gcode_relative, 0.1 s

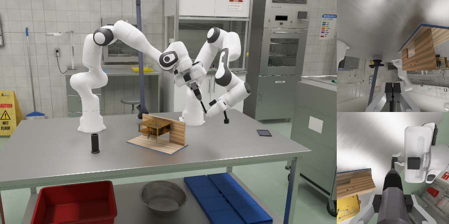R 397 240 337, 31 35 -88, 63 62 46, 33. L 460 313 180, -49 -58 -65, 77 -64 0, 2. Camera 2079 -364 663, -93 25 -26, 25 97 2

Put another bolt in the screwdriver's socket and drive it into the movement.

T1 G91 G1 X0.5 Y0.1 Z0.0 A0.0 B0.0 C0.0 S0.0
T2 G91 G1 X0.0 Y0.1 Z0.0 A0.0 B0.0 C0.0 S0.0
